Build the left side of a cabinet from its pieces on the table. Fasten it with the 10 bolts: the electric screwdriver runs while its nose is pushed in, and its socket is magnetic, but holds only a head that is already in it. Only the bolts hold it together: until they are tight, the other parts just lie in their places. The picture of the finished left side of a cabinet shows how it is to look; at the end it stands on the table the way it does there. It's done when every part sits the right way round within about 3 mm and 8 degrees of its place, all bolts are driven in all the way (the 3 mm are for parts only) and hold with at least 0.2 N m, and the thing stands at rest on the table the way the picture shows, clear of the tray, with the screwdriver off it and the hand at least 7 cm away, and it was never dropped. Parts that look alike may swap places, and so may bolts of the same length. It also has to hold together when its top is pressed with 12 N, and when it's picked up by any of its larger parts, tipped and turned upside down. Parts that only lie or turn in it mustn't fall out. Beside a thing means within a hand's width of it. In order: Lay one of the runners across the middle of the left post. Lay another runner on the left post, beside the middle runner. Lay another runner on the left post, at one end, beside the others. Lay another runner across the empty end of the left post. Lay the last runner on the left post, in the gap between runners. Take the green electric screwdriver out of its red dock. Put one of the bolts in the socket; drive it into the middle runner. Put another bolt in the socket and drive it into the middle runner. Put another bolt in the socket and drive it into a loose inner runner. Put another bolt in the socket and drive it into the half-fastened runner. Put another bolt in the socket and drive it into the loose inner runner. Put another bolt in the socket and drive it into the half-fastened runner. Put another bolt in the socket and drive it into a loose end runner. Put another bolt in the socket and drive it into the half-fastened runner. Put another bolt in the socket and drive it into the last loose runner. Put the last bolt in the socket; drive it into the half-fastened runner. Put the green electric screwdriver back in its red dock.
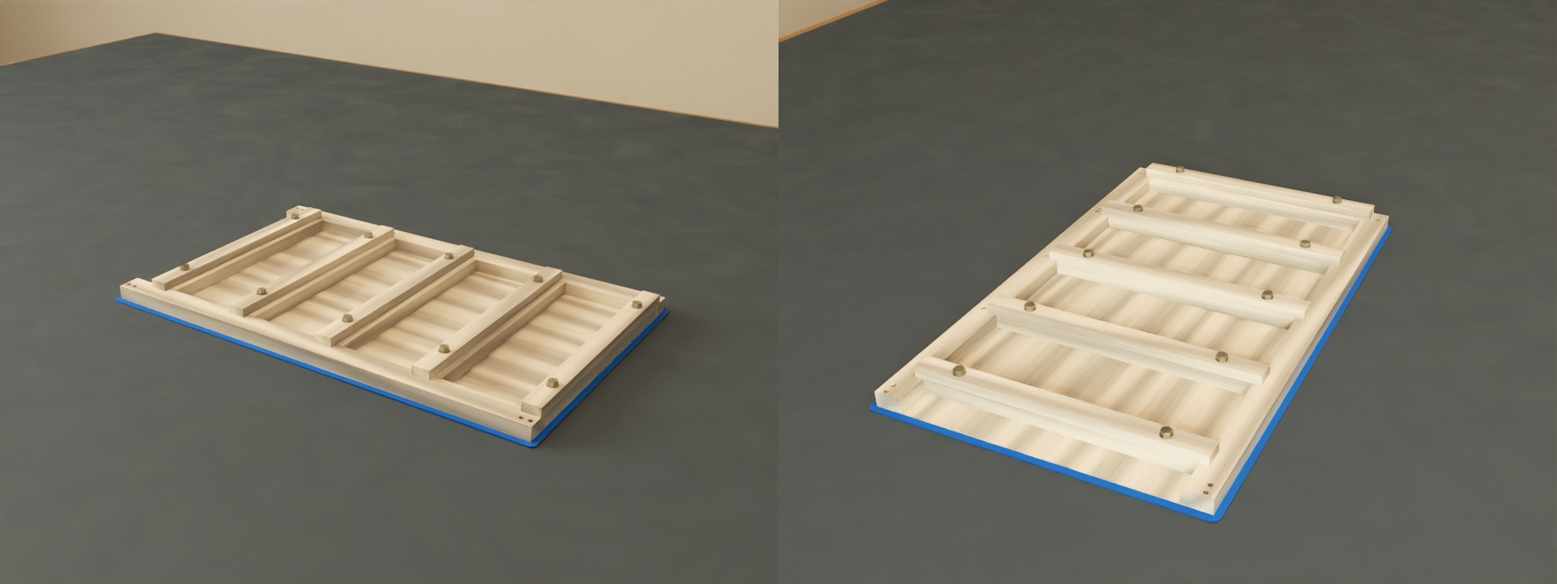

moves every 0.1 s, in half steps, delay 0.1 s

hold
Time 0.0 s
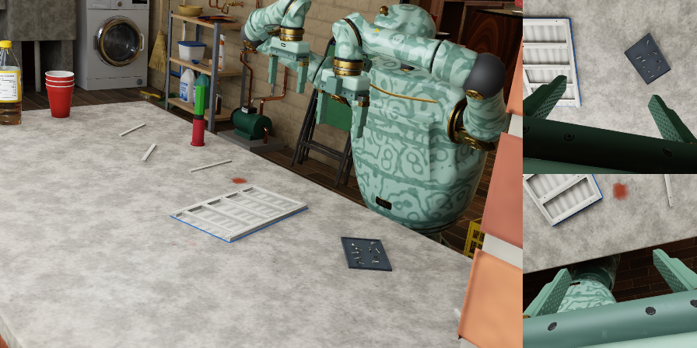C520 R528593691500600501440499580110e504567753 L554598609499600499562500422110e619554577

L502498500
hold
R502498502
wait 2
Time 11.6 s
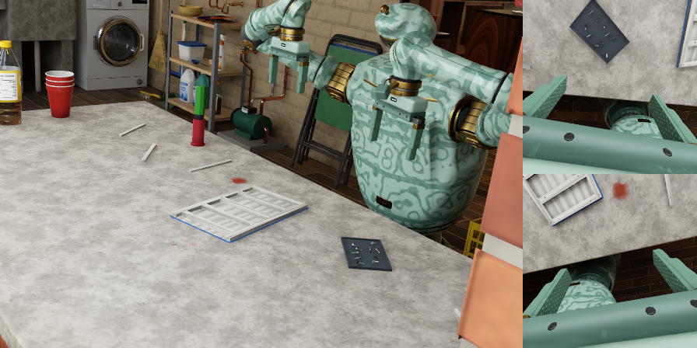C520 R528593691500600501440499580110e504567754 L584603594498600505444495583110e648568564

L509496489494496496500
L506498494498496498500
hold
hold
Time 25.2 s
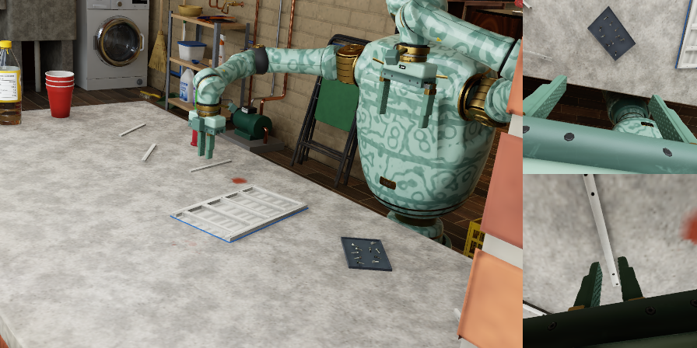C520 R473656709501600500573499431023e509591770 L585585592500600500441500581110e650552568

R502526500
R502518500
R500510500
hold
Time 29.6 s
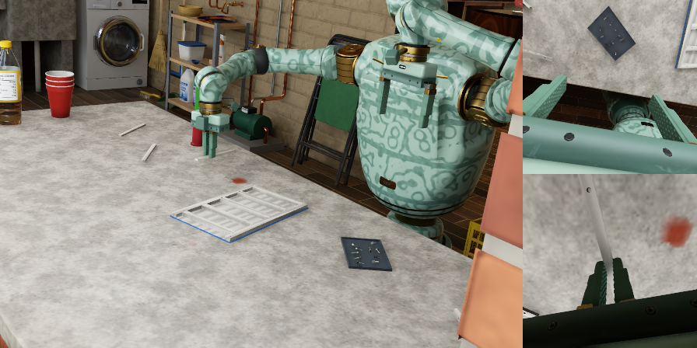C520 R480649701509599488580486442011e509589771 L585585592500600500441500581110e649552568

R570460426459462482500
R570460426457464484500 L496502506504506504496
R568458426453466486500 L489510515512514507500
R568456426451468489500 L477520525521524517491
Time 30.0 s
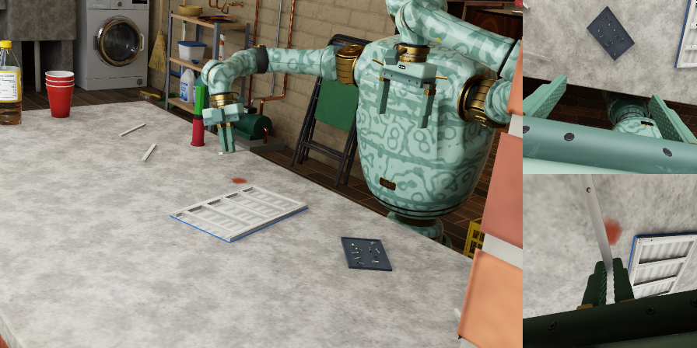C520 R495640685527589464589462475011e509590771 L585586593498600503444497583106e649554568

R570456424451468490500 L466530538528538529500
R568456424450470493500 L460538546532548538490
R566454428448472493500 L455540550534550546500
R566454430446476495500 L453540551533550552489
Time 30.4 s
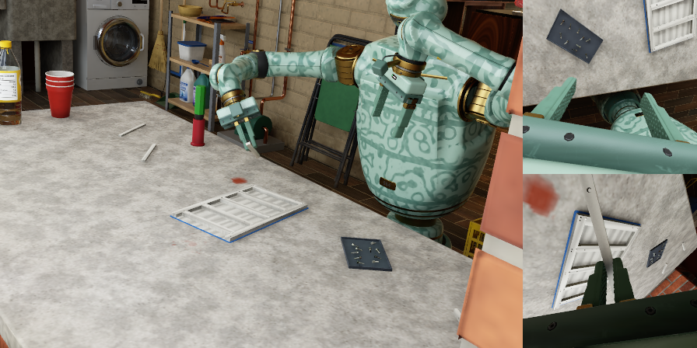C520 R510631669544570443588454512011e509595769 L576593601481594527475469592087e651568564

R568456426444478499500 L453538551531548556500
R568458426444480501500 L452536549527544561490
R567458432444484501500 L452536549523540565500e522570501
R565456435442486501500 L452536549522536569489
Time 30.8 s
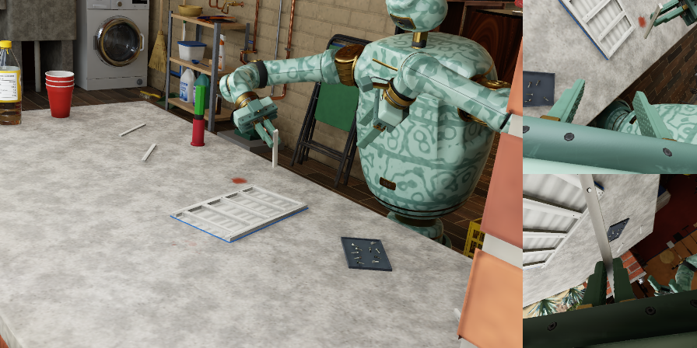C520 R525621653556543429583465544011e509604763 L565602612459572556526451583066e655585563

R563454437442490501500 L456534548520532571500
R555460441446492503500 L456534546518526573490
R545466450454496502500 L454532544516520575500
R536472462464498502500 L458530540514514571493
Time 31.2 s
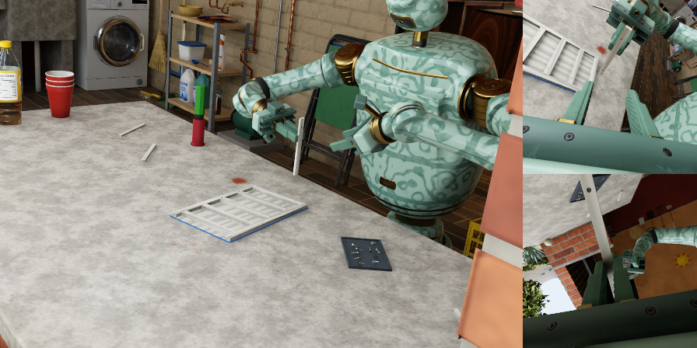C520 R538612640561513422579488560011e512617754 L554610623445537575567467566045e654604566

R527478473474500501500 L466528534511508562500
R517486483484500501500 L475522525509504550496
R510494493 L483514519508502536500
L491506513505500522500
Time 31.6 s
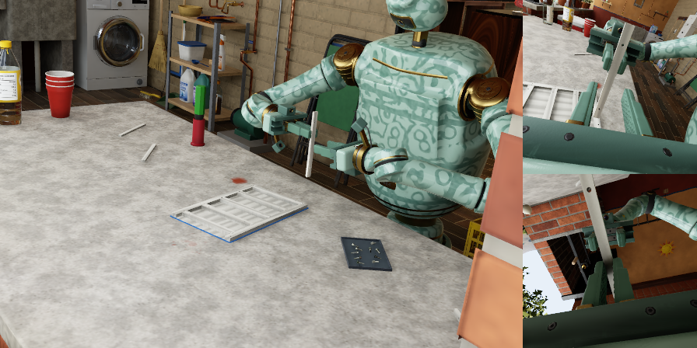C520 R543608635562500421579499562011e514623749 L547615629440507580580495560034e651622575

hold
hold
L502500500
R500500500
hold
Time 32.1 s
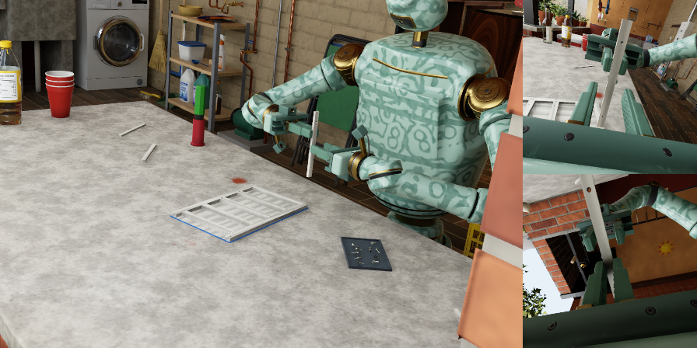C520 R543608635562500421579499562011e514623749 L546616630440502580580499560034e651625576

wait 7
L500498502500500500495
L496498506
L491498514500500500492
L489498517
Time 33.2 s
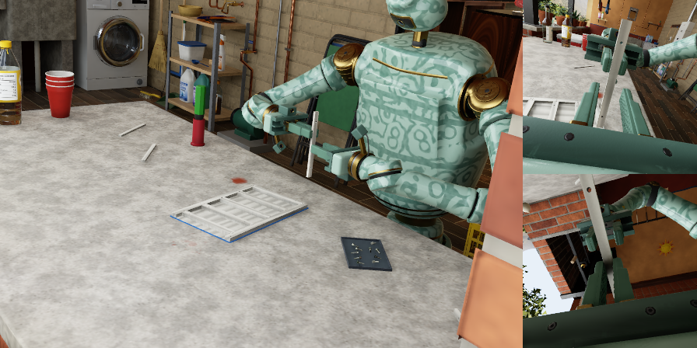C520 R543608635562500421579499562011e514623749 L546616631440502580580499560024e650625576

L489498517
L491498516
L495498514500500498500
L496498508
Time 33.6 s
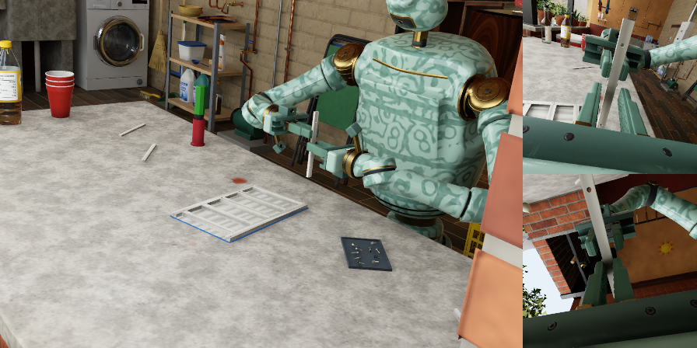C520 R543608635562500421579499562011e514623749 L543616635440502580580499560024e647625577

hold
hold
L502500500500500500476
hold
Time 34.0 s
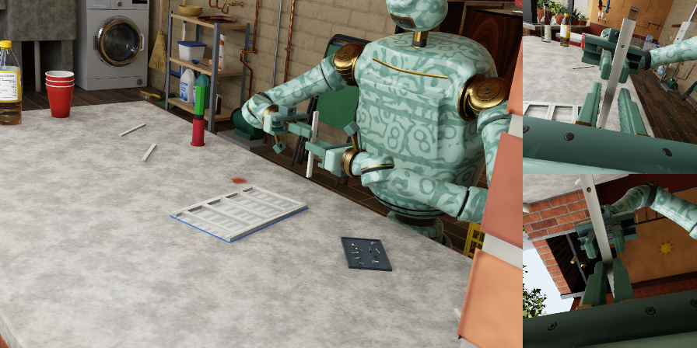C520 R543608635562500421579499562011e514623749 L543615635440502580580498560021e646625577

hold
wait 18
R500498500498500500520
hold
hold
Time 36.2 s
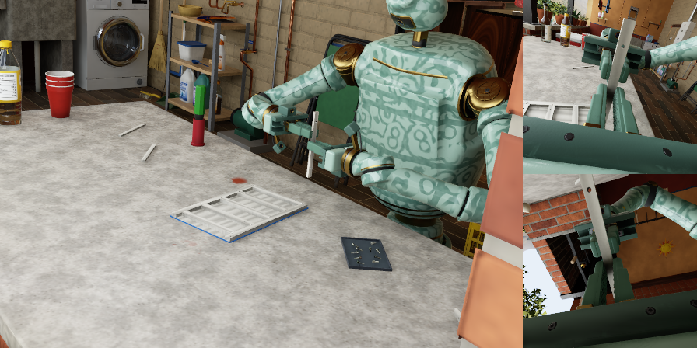C520 R543608635562499421579500562031e514623749 L543616635440502580580498560011e647625576

hold
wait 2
R498500506
R489500519
R476502537502500502500 L498502500496500496500
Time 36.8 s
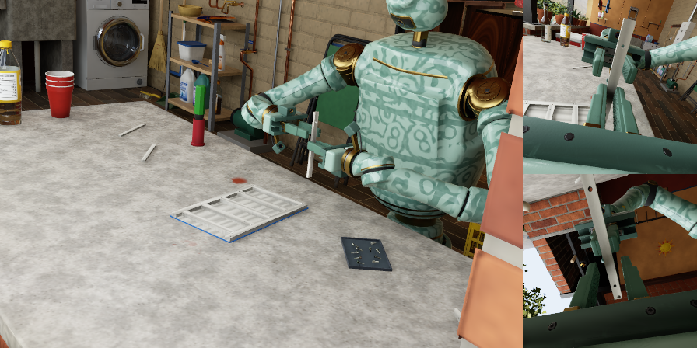C520 R542608636562499421579500562031e514623751 L543616635440502580580498560011e647625577

R461504558506500504500e499472556 L496512498489500491500
R454512572517500511500 L492526494479498481500
R456526580531500524500 L485540489466498468500
R460536582546498534500 L483548485458498458500
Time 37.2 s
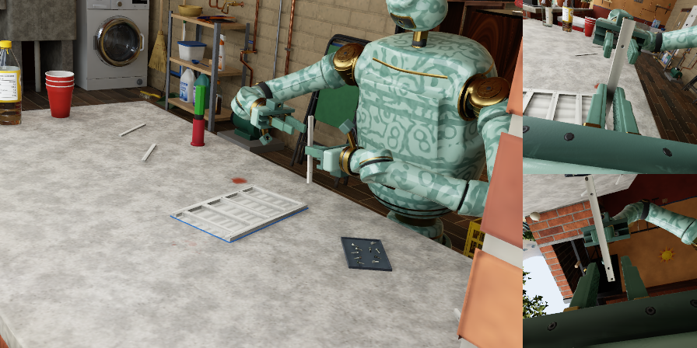C520 R532612651561516422579499561031e513612765 L540621634442523578579495561011e643616572

R460540584552498539500 L483552479454496454500
R458540586554500541500 L483554475452496454500
R459538588556500541500 L483554473452494454500
R455536590556500541500 L483552473450492455500
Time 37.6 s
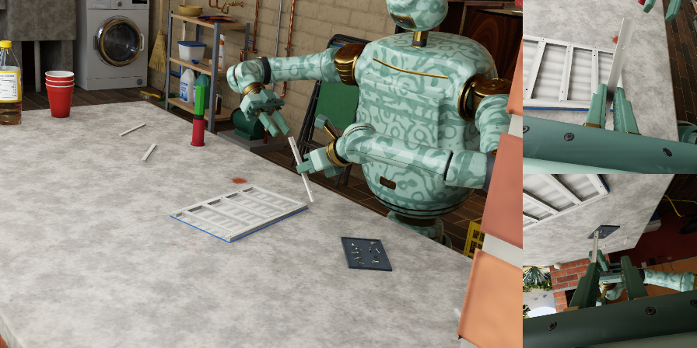C520 R523620670549561438579499561031e512596775 L536634628455566560574490566011e629598568

R455534590556500541500 L485550475450492457500
R455534592556500541500 L485548477448492457500
R455534592556500541500 L487546477448492457500
R456530586552500539500 L489540477452492460500
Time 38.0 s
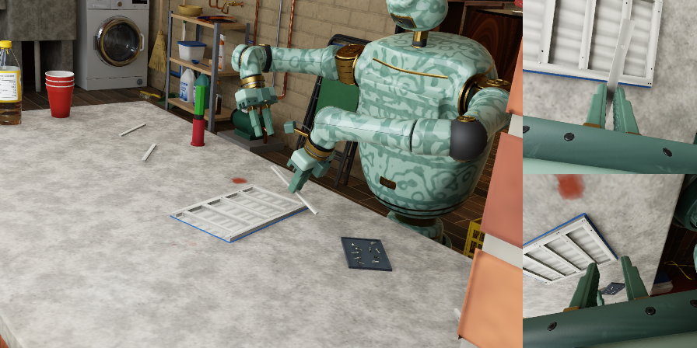C520 R513628689524592470580499560031e512588777 L533645622481594526567493574011e609584576

R460522576548500536500 L489534479456492466500
R467516562540500528500 L491528484467494476500
R476510543527500521500 L496524492479498485500
R487506525517500513500 L500516496489500491500
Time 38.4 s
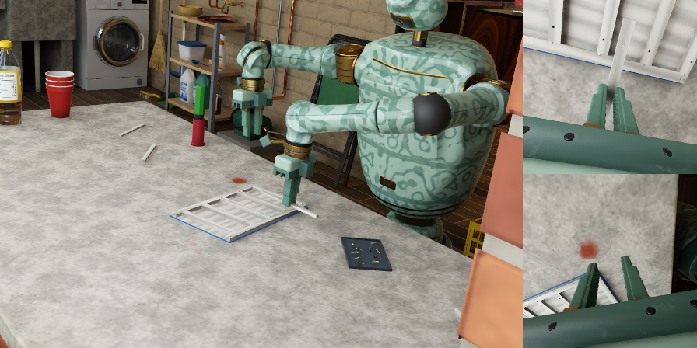C520 R506632703504600497580499560031e512585777 L531652618499600501562500578011e596578587

R497502510 L500506500496500496500
hold
hold
hold
hold
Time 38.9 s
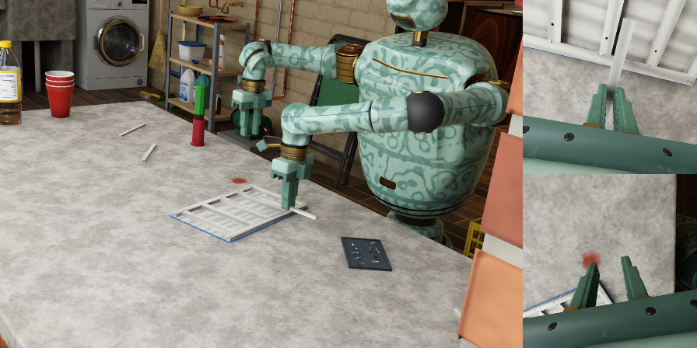C520 R505633704501600500580499560031e512585776 L531652618501600499562500578011e594578589

hold
B502494500
B507481500
L498500504 B512466500
B515456500
